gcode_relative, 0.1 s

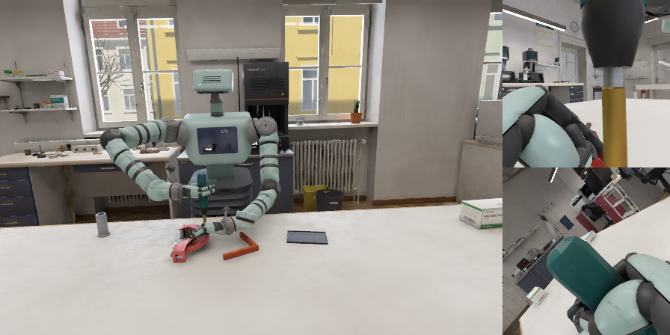R 464 -7 209, -50 87 -1, 86 49 -10, 0, tips 12 37 102, 17 36 103, 6 39 103. L 535 -86 50, -8 -86 -50, -79 36 -50, 0, tips 17 -37 68, 15 -37 103, 5 -37 62. Base. Camera 1517 78 515, -97 5 -22, 6 100 -3

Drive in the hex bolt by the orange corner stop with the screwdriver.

T1 G91 G1 X0.3 Y0.4 Z-0.7 A0.0 B0.0 C0.0 S0.1
